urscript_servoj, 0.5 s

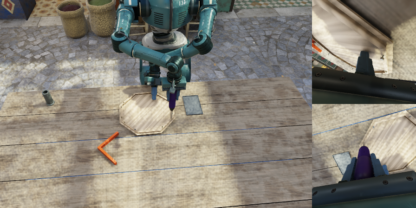R joints 86 11 -88 67 -93 89 56, 544 -33 188, 1 0 -100, -1 -100 0, 34. L joints 79 -14 -127 94 -146 76 -28, 384 -113 27, 65 -10 -75, -22 92 -31, 0. Torso joints 403. Base. Camera 1358 -194 1064, -66 6 -75, 9 100 0
servoj([1.5089, 0.1965, -1.5440, 1.1632, -1.6299, 1.5591, 0.9751]) # right
rq_move(177) # right
servoj([1.3806, -0.2374, -2.2179, 1.6409, -2.5420, 1.3202, -0.4865]) # left
rq_move(255) # left
set_torso([0.403])
set_base([0.000, 0.000, 0.0000])

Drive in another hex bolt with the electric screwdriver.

servoj([1.4984, 0.1889, -1.5517, 1.1499, -1.6345, 1.5539, 0.9706]) # right
rq_move(255) # right
servoj([1.3700, -0.2341, -2.2240, 1.6259, -2.5386, 1.2993, -0.4913]) # left
set_torso([0.402])
